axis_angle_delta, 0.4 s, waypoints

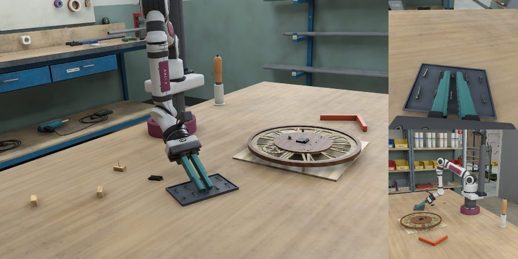R 389 -282 17, 80 -28 -53, -33 -94 0, 12. Camera 939 -892 428, -65 69 -31, 74 67 -6

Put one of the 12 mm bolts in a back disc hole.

position: 0.0 0.0 -0.2; rotation: 0.52 0.31 -0.79 0.8; gripper: 0.0
